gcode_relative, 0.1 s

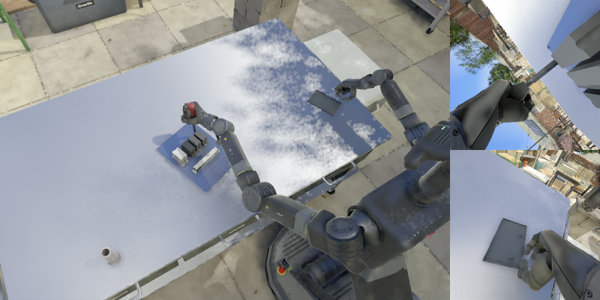R 576 -398 39, -10 23 -97, 98 18 -6, 2, tips 17 34 106, 18 60 108, 6 43 74, -10 40 66, -21 39 60. L 781 388 158, 49 86 -15, -84 51 18, 0, tips 35 -63 103, 20 -36 70, 6 -35 69, -9 -31 65, -21 -30 63. Base. Camera 28 654 1244, 41 -28 -87, -50 -86 4

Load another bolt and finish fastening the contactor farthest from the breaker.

T1 G91 G1 X0.0 Y0.0 Z0.0 A0.0 B0.0 C0.0 S2.6
T2 G91 G1 X0.6 Y0.1 Z-0.3
